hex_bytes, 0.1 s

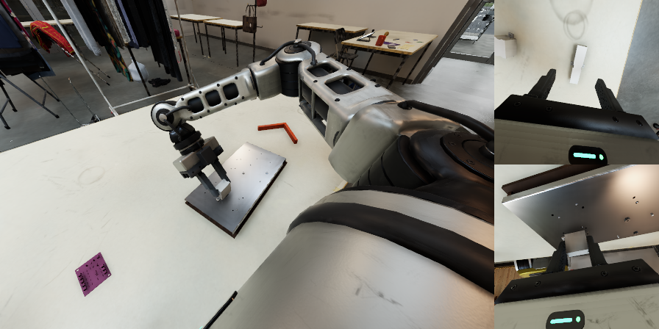R -72 359 265, 47 82 -32, 56 0 83, 37. L -573 331 -106, 0 100 0, -89 0 -45, 75. Base. Head -43 46. Camera 425, 0 72 69, 100 0 0

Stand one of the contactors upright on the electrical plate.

816800812800800800FFF800800800800800800517800800800800800
